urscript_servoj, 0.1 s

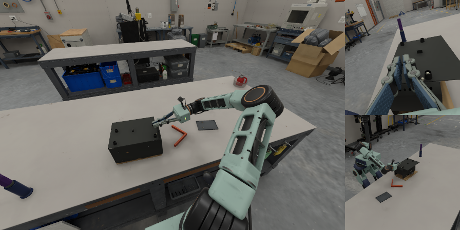R joints 58 65 48 89 28 79 -127, 500 29 206, -7 98 -17, 100 8 2, 5. Torso joints 305. Base. Camera 0 107 691, 72 -25 -65, -32 -95 0
servoj([1.0118, 1.1371, 0.8410, 1.5604, 0.4880, 1.3749, -2.2144])
rq_move(245)
set_torso([0.305])
set_base([0.000, 0.000, 0.0000])

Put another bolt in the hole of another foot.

servoj([0.9816, 0.9768, 0.8453, 1.6097, 0.4103, 1.3251, -2.1932])
rq_move(255)
set_base([0.000, 0.000, 0.0001])
